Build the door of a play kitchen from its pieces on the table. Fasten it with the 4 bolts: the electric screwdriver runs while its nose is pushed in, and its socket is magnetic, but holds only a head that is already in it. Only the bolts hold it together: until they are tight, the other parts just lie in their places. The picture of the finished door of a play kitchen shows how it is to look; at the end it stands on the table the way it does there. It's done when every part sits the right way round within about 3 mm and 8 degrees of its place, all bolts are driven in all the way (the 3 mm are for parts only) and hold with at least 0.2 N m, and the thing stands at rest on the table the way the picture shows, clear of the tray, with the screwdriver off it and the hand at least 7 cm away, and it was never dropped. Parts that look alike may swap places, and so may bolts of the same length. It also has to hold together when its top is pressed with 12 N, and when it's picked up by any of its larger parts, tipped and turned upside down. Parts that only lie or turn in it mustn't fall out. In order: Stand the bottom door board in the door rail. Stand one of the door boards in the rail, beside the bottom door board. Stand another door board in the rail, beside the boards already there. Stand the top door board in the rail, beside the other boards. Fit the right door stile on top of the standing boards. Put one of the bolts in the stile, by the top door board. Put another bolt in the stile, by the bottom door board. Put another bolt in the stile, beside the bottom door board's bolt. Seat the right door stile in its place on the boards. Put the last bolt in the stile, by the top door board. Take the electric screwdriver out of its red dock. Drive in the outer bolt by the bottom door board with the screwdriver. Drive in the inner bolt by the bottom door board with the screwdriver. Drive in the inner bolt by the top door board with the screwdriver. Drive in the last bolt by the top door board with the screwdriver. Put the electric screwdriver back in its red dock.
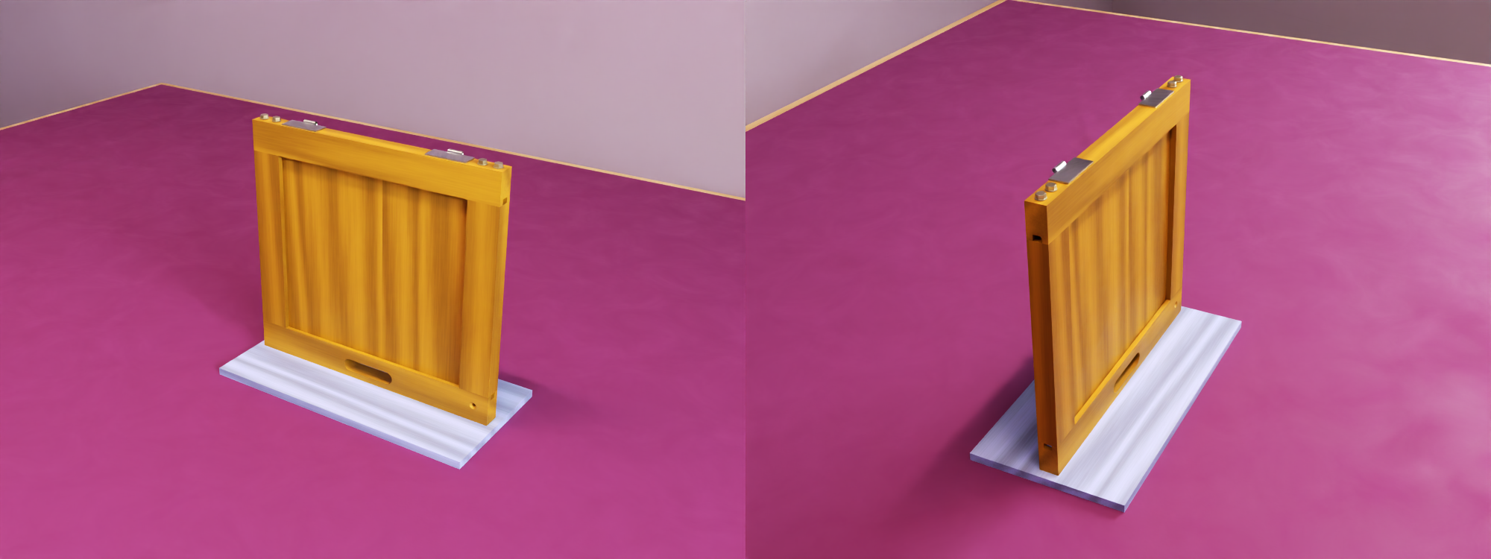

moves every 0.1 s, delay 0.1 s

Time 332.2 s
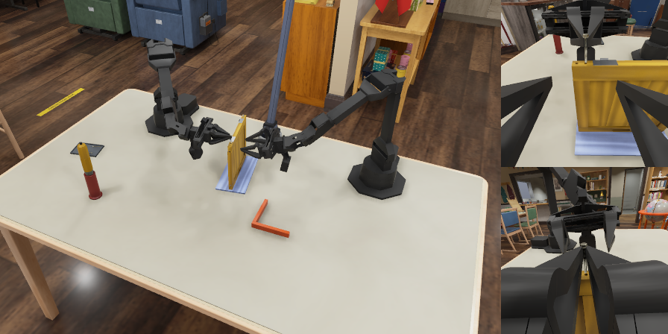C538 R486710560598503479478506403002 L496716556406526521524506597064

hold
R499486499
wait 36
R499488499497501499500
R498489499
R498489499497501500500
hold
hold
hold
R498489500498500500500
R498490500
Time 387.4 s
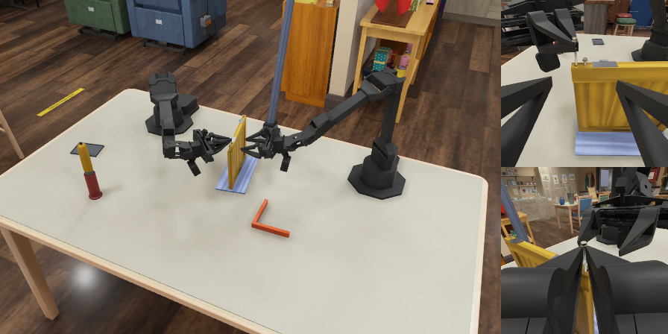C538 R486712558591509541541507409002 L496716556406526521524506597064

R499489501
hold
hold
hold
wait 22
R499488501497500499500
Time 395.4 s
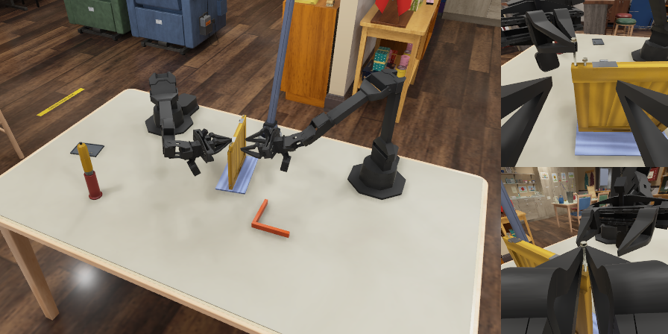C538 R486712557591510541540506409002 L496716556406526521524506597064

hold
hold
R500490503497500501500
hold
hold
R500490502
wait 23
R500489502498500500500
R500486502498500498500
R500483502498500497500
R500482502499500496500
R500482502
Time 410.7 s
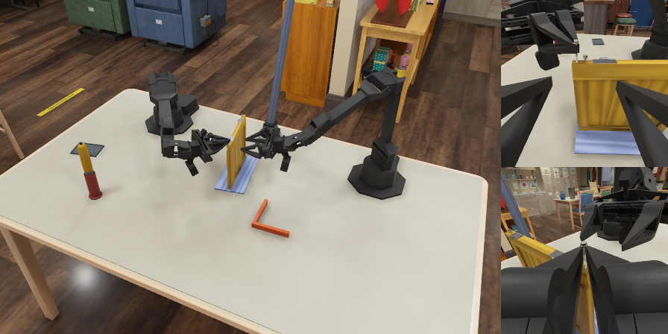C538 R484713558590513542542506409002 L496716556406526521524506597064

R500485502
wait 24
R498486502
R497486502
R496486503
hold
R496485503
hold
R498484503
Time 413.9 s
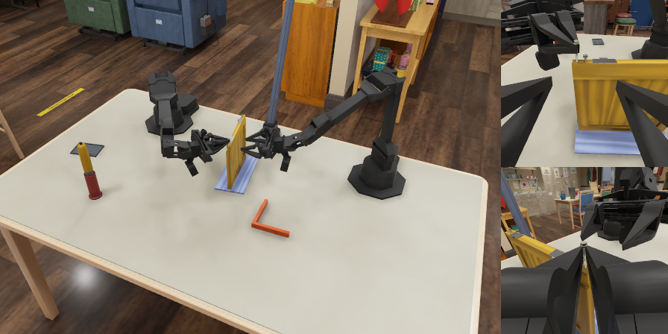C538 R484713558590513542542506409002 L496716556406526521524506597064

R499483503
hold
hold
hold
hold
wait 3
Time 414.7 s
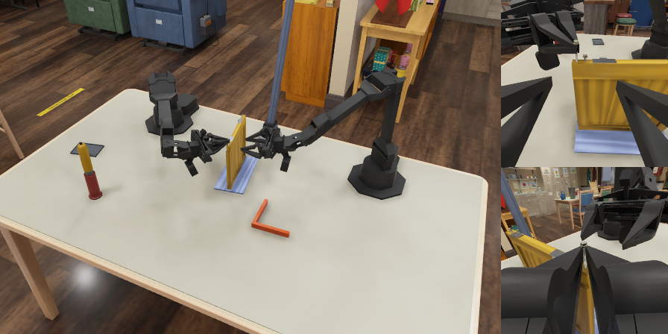C538 R484713558590513542542506409002 L496716556406526521524506597064

hold
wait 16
R498484502
R497486502
hold
R496486502496499499500
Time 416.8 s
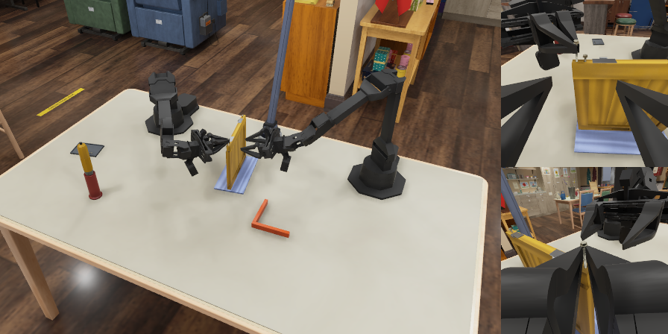C538 R484713558590513542542506409002 L496716556406526521524506597064

hold
hold
hold
R499485502497500498500
hold
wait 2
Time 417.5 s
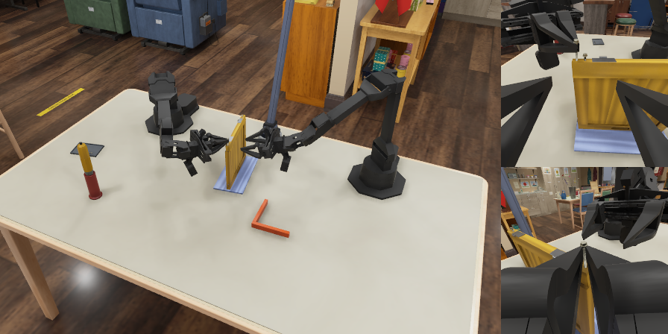C538 R483713558589513543542506410002 L496716556406526521524506597064

hold
hold
hold
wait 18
R499486501497500499490
R499487502496500499500
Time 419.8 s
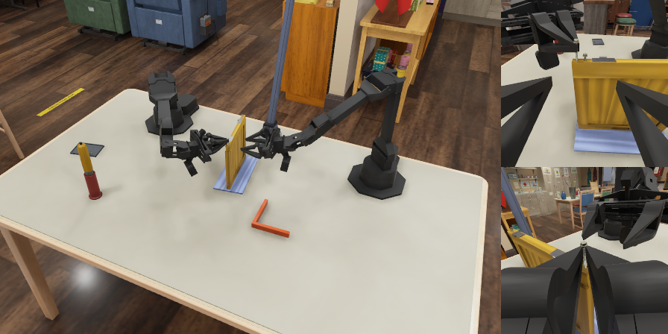C538 R483713558589513543542506410002 L496716556406526521524506597064

R499488502
R499488502496500500500
R499488502496500500514
R499487502497500500508
hold
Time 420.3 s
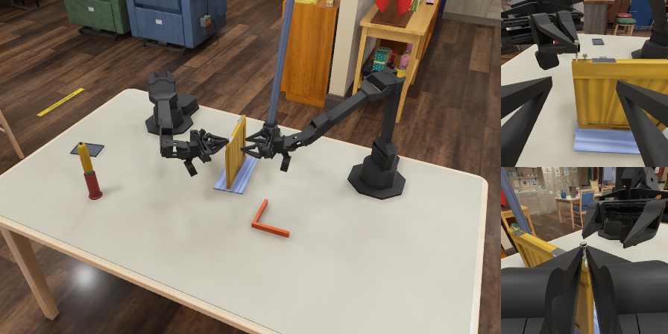C538 R483714558589514543543505410012 L496716556406526521524506597064

hold
R499486502497500499508
hold
hold
hold
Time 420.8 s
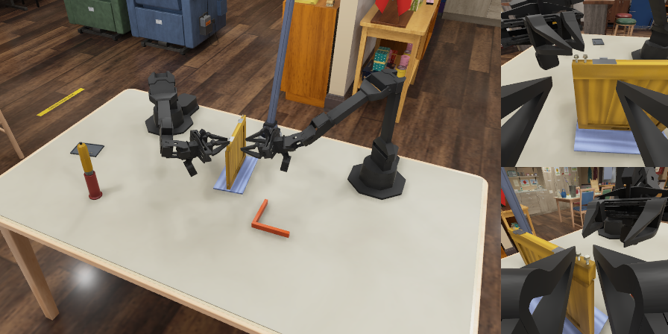C538 R483714558589514543543505410018 L496716556406526521524506597064

R499485502497500499507
hold
hold
hold
hold
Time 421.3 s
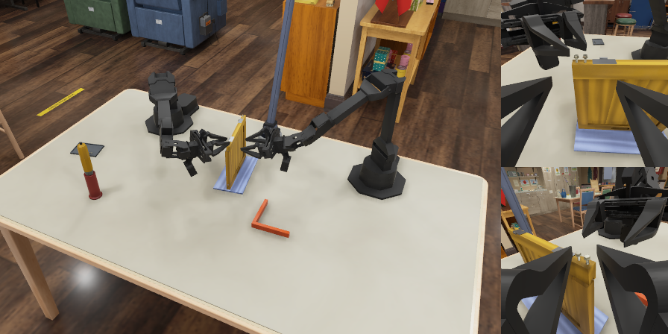C538 R483714558589514543543505410025 L496716556406526521524506597064

hold
hold
hold
hold
hold
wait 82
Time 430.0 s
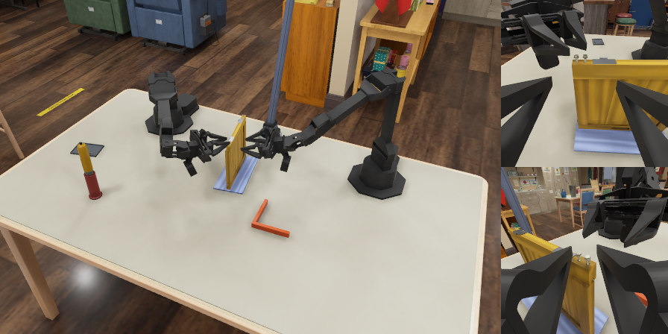C538 R483714558589514543543505410025 L496716556406526521524506597064

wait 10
R498484500
R494479497498500499500
R492472496495499501505
R492466501488497506500 L499491500
R497469508479496512500
R507479515471494518500
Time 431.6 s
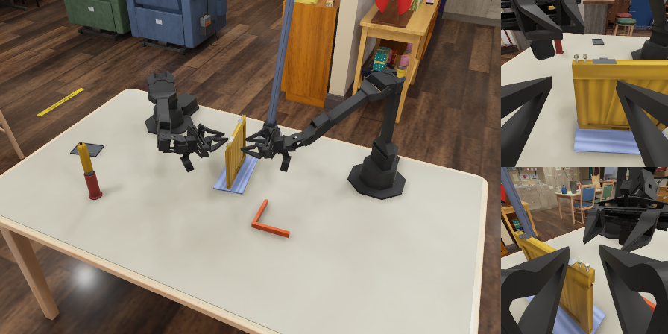C538 R481709558587523543544503410030 L496716556406526521524506597064

R515482519464492522500
R518483518461491524500
R514484514460491524504
R507481508460492524500
R499478503460492523500
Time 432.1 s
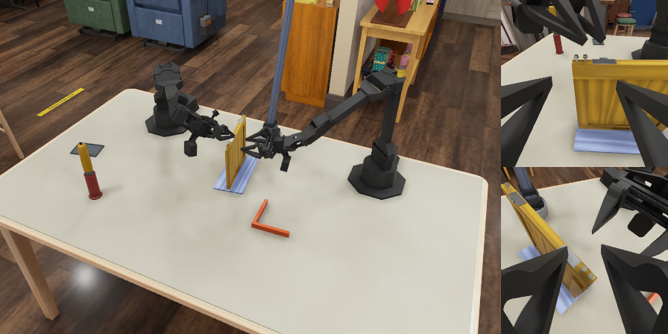C538 R486711563566567533559481421034 L496716556406526521524506597064

R495476500461492524500
R493475499462491524503
R492475498462492526500
R492477497463491527500
R492484498465491529500
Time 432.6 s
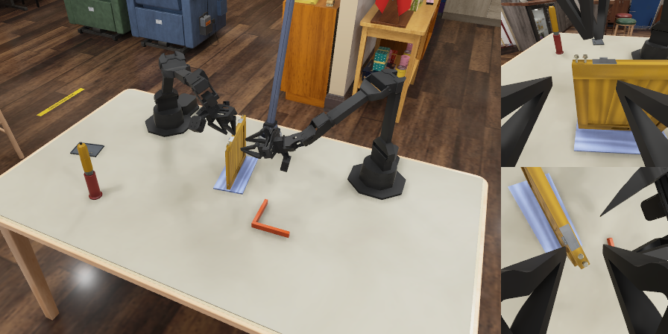C538 R484709562537593504575473440037 L496716556406526521524506597064

R493491499468491530500
R494493500469490530500
R496495500471488528500
R496498498474488524500
R495506495480491518500
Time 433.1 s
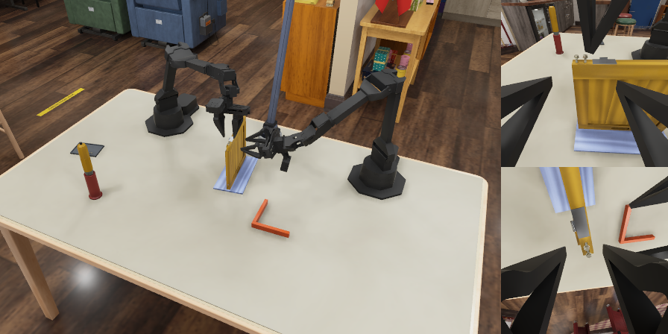C538 R483714561495594466593492463037 L496716556406526521524506597064

R494515491488495511500
R494518490494498505500
R495515491
R497513492
hold
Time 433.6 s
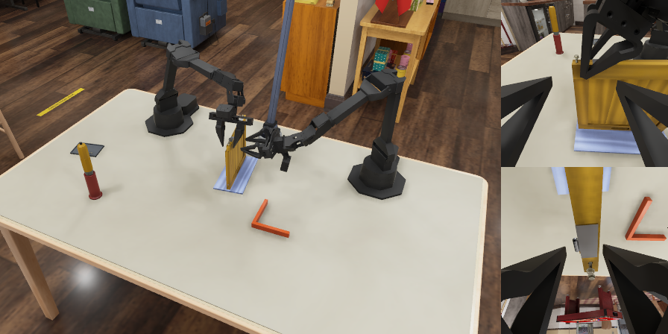C538 R482723559487589457595499468037 L496716556406526521524506597064

R499500497
R500491499498500499500
R500487499497500498500
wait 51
R500487500497500498463
hold
hold
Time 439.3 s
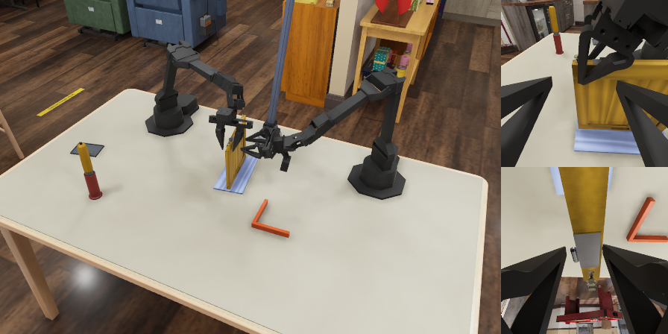C538 R482724558487589457595499468030 L496716556406526521524506597064

R500486500
hold
hold
hold
hold
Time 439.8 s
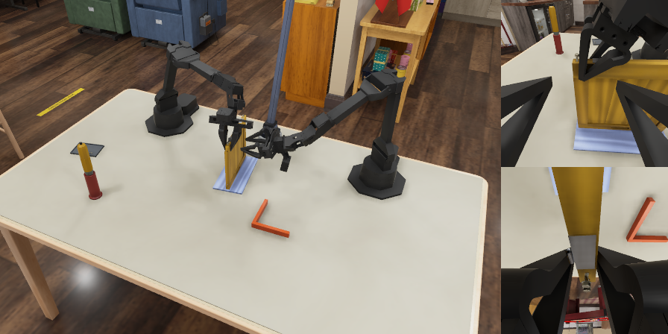C538 R482724558487589457595499468017 L496716556406526521524506597064

hold
hold
hold
hold
hold
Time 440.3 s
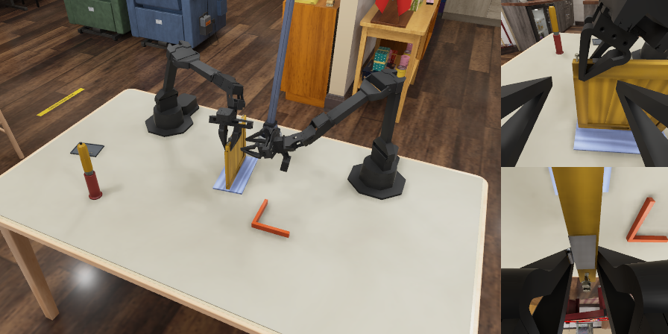C538 R482724558487589457595499468017 L496716556406526521524506597064

hold
hold
hold
hold
hold
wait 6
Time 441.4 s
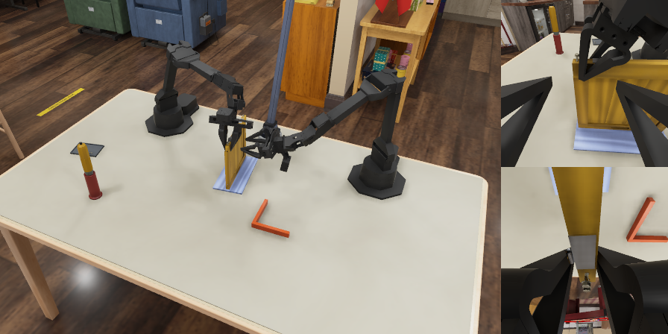C538 R482724558487589457595499468017 L496716556406526521524506597064

hold
hold
hold
hold
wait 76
R500486499497500498520
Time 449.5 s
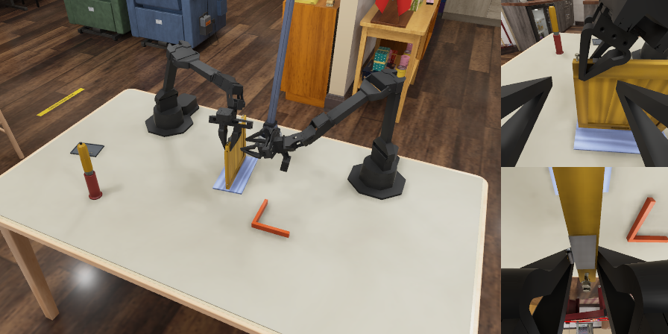C538 R482724558487589457595499468017 L496716556406526521524506597064

hold
hold
hold
hold
hold
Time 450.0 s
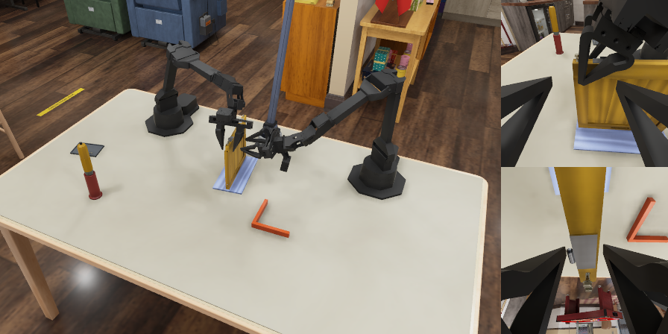C538 R482724558487589457595499468037 L496716556406526521524506597064

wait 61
R501480501 L502496502500502502500
R501468505497500497500 L507505504501505503500
R504460512499500496503 L516517510503509505500
R508458522505500495500 L527527515505513508500
R511462534513501493495 L537528518507515513500
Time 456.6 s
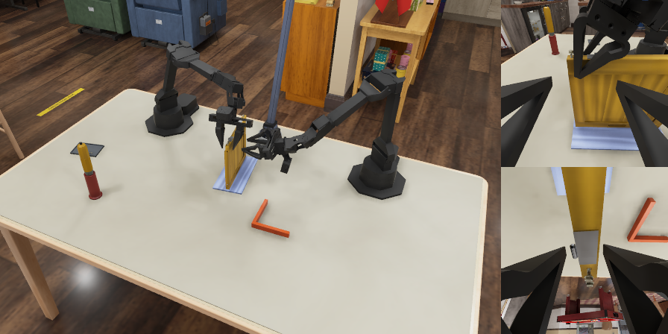C538 R482721560486590459595499468040 L499719558407523528530506595064

R512471545524501490500 L546523517508514517500
R513482550529500489497 L546513512509510519500
R512494549530499490500 L539503507508505517500
R510501537522498492500 L527497503506502513500
R507500523511499493500 L515496501504500508500
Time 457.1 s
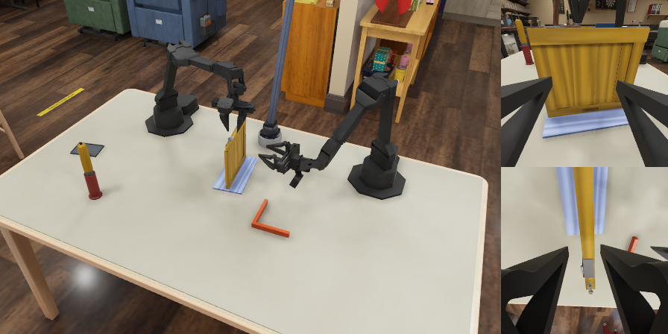C538 R486716578496600493595501467032 L515728564410500544544506590064

R503500510 L506495499
R501501504500500496500 L502494499501500503500
R499496501 L500493499
R499492500 L500494499499500502500
R499489500
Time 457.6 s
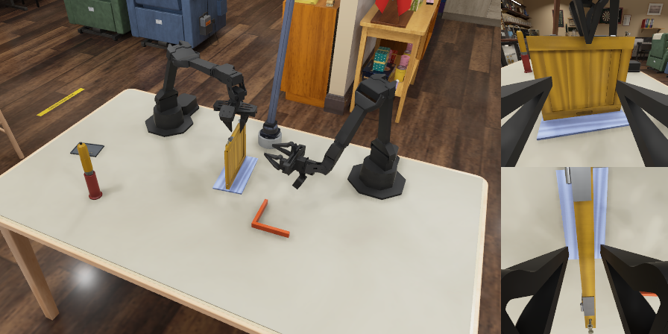C538 R488721582499600501595501468032 L518727564410495544544506590064

R500489500497500498500
R500489500
R500489500
R501489500
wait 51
R502489500
hold
R503489500497500498500
hold
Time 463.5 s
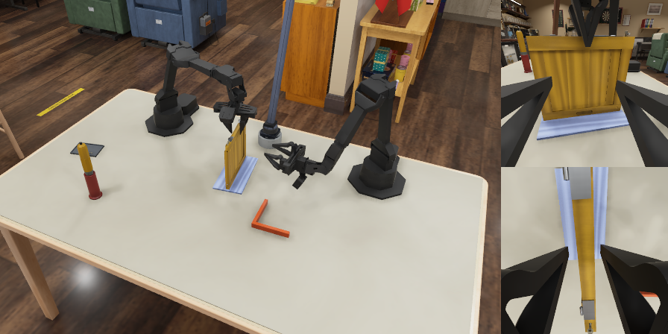C538 R488722582499600501595501468032 L518727564410495544544506590064

R502489500497500498468
hold
hold
hold
hold
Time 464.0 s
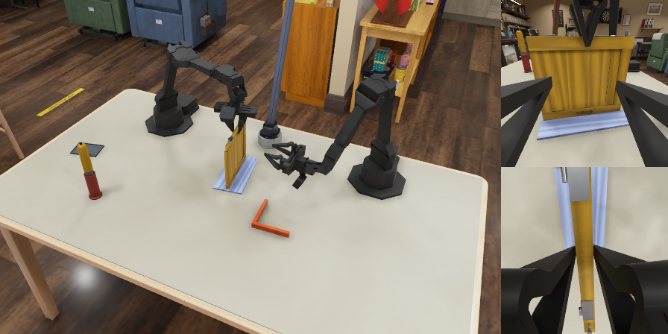C538 R488722582499600500595501468014 L518727564410495544544506590064

hold
hold
hold
hold
hold
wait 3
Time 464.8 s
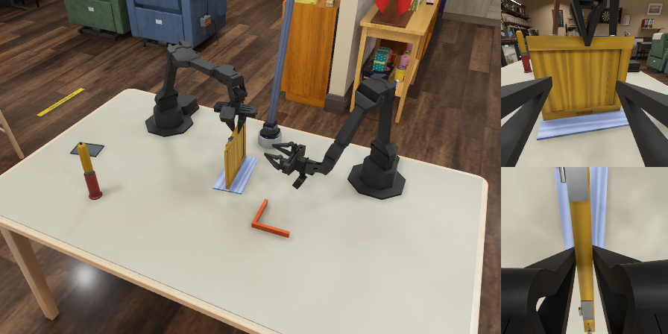C538 R488722582499600500595501468013 L518727564410495544544506590064

hold
hold
hold
hold
hold
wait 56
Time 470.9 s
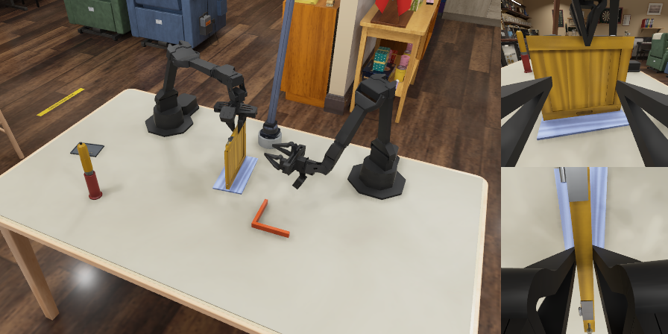C538 R488722582500600500595500468013 L518727564410495544544506590064

R501488500
R500484501497500497500
R500482501
R500481501
hold
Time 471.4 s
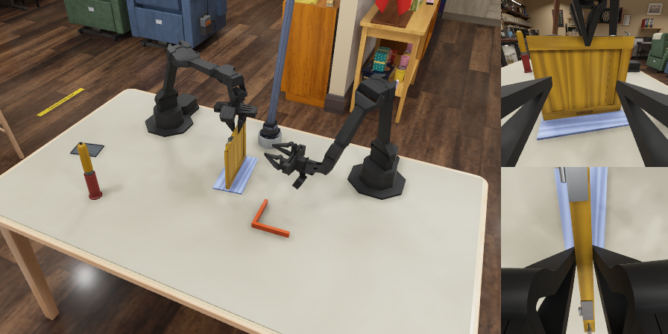C538 R488722582499600500595501468013 L518727564410495544544506590064

R500481501496500497500
R501482500
R501486500497500497500
R502487500
R502488500
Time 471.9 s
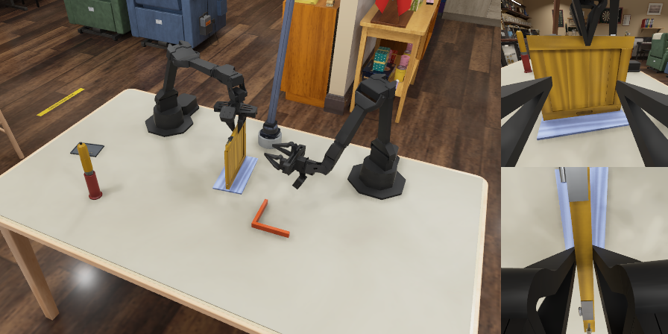C538 R488722582499600500595501469013 L518727564410495544544506590064

R501488500
R501488500
hold
R500488500498500498500
hold
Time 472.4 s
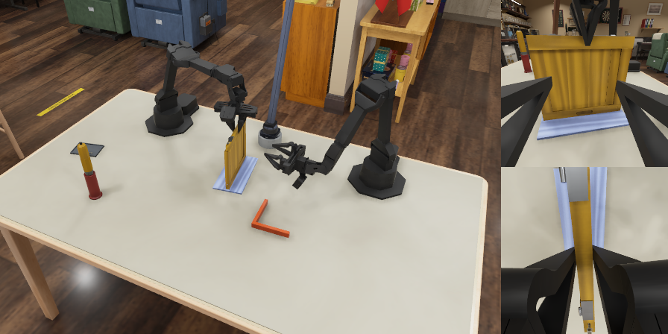C538 R489722582499600500595501469013 L518727564410495544544506590064

hold
hold
R501488500
hold
hold
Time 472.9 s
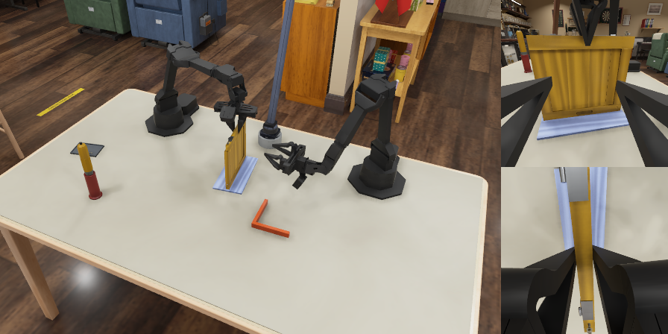C538 R489721582495600502595505469013 L518727564410495544544506590064

hold
hold
hold
hold
hold
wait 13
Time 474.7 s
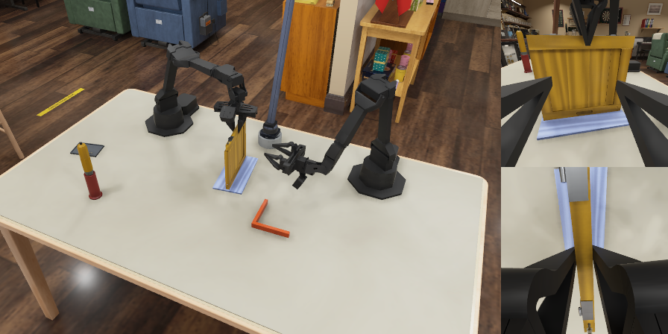C538 R489721582499600500595501469013 L518727564410495544544506590064

hold
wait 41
R501487500497500498500
R501484499497500497500
R501483499496500497500
hold
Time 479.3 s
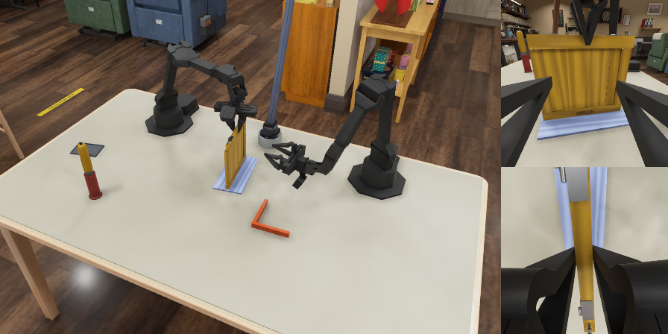C538 R489721582499600500595501469013 L518727564410495544544506590064

R501483500
hold
R500486499497501498500
R499489499
R498489498498501499500
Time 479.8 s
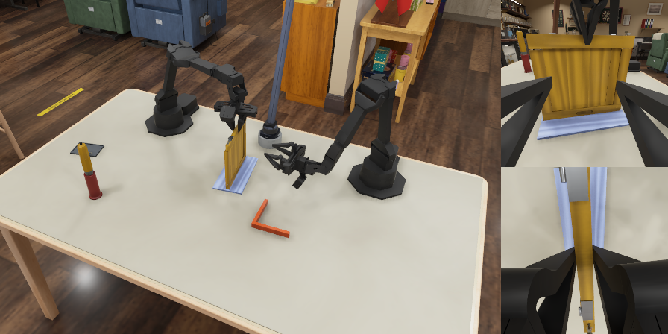C538 R489721582499600500595501468013 L518727564410495544544506590064

R498489498498501499500
R497489498498502499500
hold
R497489497
hold
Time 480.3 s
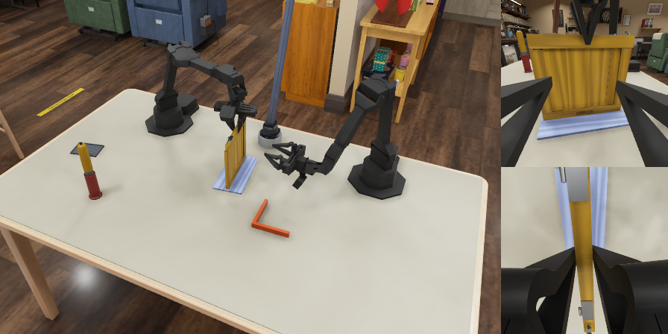C538 R488721582499600500595501468013 L518727564410495544544506590064

R498489498
hold
R499489498
hold
hold
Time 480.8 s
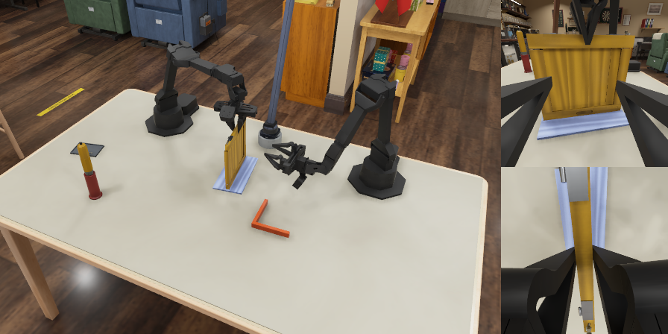C538 R488721582499600500595501468013 L518727564410495544544506590064

hold
hold
hold
hold
hold
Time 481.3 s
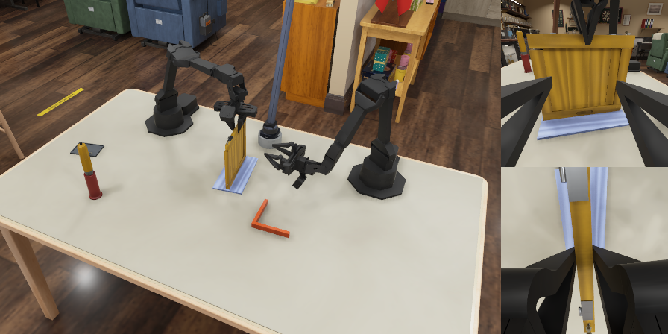C538 R488721582499600500595501468013 L518727564410495544544506590064

hold
hold
hold
hold
hold
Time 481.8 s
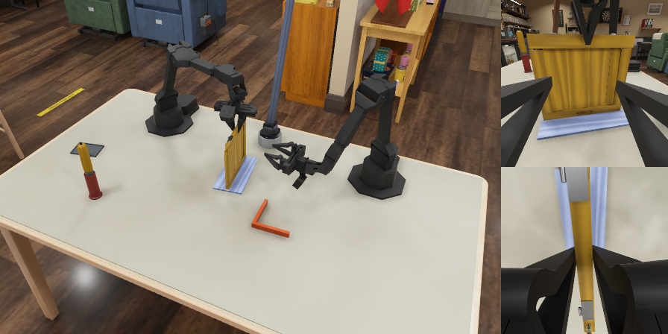C538 R488721582499600500595501468013 L518727564410495544544506590064

hold
hold
hold
hold
hold
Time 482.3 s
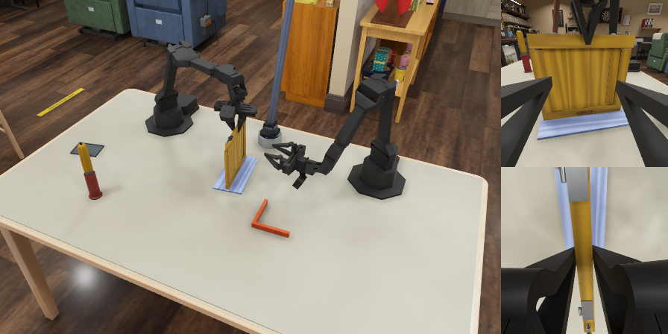C538 R488721582499600500595501468013 L518727564410495544544506590064

hold
hold
hold
hold
hold
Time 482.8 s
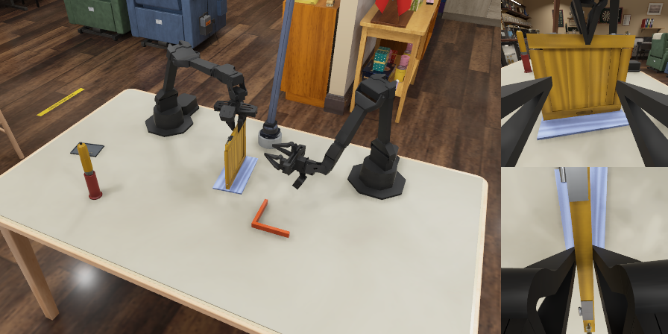C538 R488721582499600500595501468013 L518727564410495544544506590064

hold
hold
hold
hold
hold
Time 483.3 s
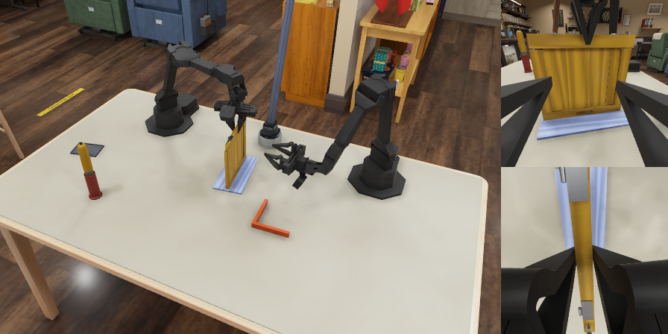C538 R488721582499600500595501468013 L518727564410495544544506590064

hold
hold
hold
R498490498
hold
